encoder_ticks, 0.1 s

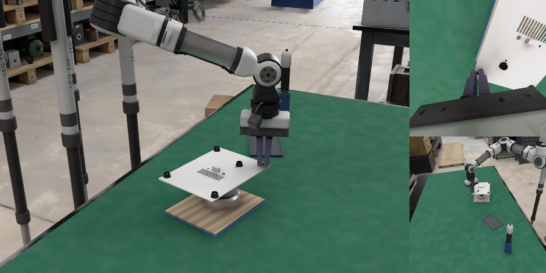R joints 63 101 -110 94 -80 69 97, 750 -182 114, 0 0 -100, -94 -33 0, 6. Torso joints 680. Base. Camera 1153 -1236 670, -43 81 -40, 88 47 -1
2768,3199,794,3113,1142,2837,3155,6,680,0,0,2048

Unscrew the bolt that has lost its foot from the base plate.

2773,3186,810,3113,1129,2852,2827,0,680,0,0,2048
